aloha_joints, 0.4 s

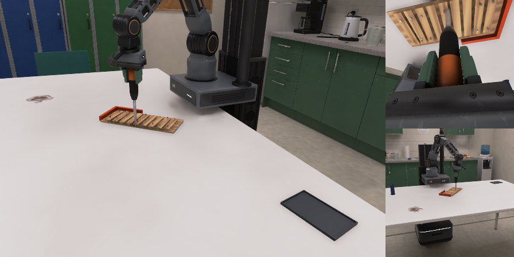R joints -26 23 105 -4 60 -19, 439 172 191, -10 -11 -99, 73 -68 0, 33. Torso joints 480. Base. Camera 726 1208 469, -42 -81 -41, -89 45 3
[-0.451, 0.407, 1.833, -0.067, 1.046, -0.333, 0.35, 0.480, 0.000, 0.000, 0.000]

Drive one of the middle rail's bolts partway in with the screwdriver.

[-0.460, 0.399, 1.842, -0.065, 1.045, -0.325, 0.00, 0.480, 0.000, 0.000, 0.000]
